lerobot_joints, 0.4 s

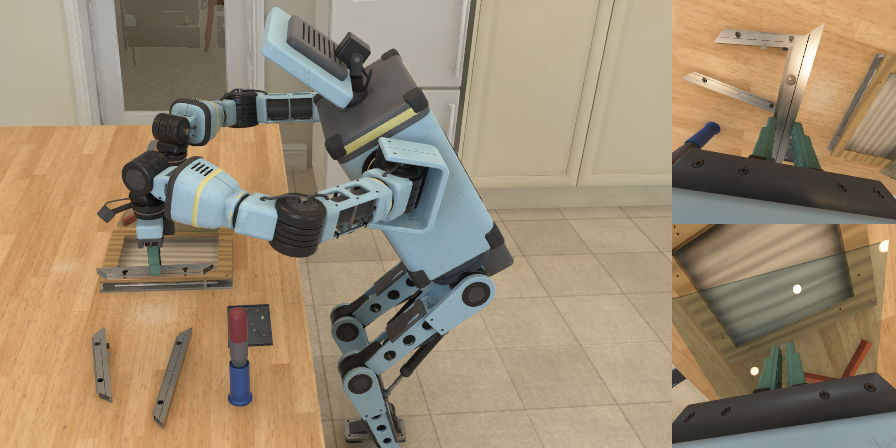R joints 117 13 -78 76 -98 100 -16, 575 -46 115, 0 0 -100, 98 -20 0, 8. L joints 132 50 -89 78 -85 100 30, 587 371 193, -1 0 -100, 3 -100 0, 23. Torso joints 330. Base. Camera 404 1752 1043, -12 -87 -48, -99 11 4
{"right_j1.pos": 116.8, "right_j2.pos": 13.3, "right_j3.pos": -77.7, "right_j4.pos": 76.5, "right_j5.pos": -97.9, "right_j6.pos": 99.7, "right_j7.pos": -16.4, "right_grip.pos": 7, "left_j1.pos": 132.4, "left_j2.pos": 50.1, "left_j3.pos": -88.6, "left_j4.pos": 78.1, "left_j5.pos": -85.2, "left_j6.pos": 100.3, "left_j7.pos": 30.2, "left_grip.pos": 21, "t1.pos": 329.7, "forward.pos": 0.0, "left.pos": 0.0, "turn_left.pos": 0.0}

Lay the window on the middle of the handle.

{"right_j1.pos": 117.1, "right_j2.pos": -0.9, "right_j3.pos": -79.9, "right_j4.pos": 60.1, "right_j5.pos": -99.7, "right_j6.pos": 96.3, "right_j7.pos": -27.3, "right_grip.pos": 0, "left_j1.pos": 132.4, "left_j2.pos": 50.2, "left_j3.pos": -88.6, "left_j4.pos": 78.3, "left_j5.pos": -85.2, "left_j6.pos": 100.3, "left_j7.pos": 30.3, "left_grip.pos": 0, "t1.pos": 329.9, "forward.pos": 0.0, "left.pos": 0.2, "turn_left.pos": 0.0}
